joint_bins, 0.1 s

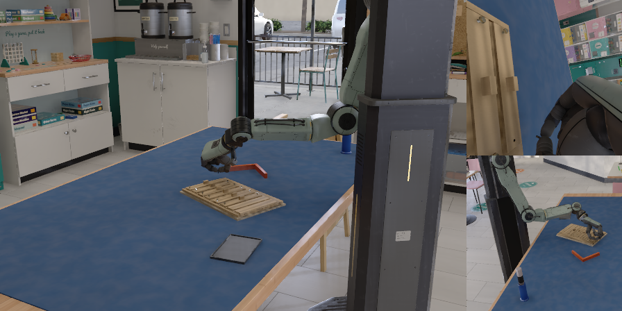R joints -86 11 80 -46 -67 19, 279 514 42, 54 -24 -81, 44 90 3, 0, tips 22 46 129, 25 66 131, 8 53 84, -13 49 75. Torso joints 705. Base. Camera -1552 682 637, 95 -12 -28, -12 -99 -1

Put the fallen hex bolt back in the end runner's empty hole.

127 125 131 127 135 118 0 128 128 128 128 128 128 128 128 128 128 128 128 128 128 128 128
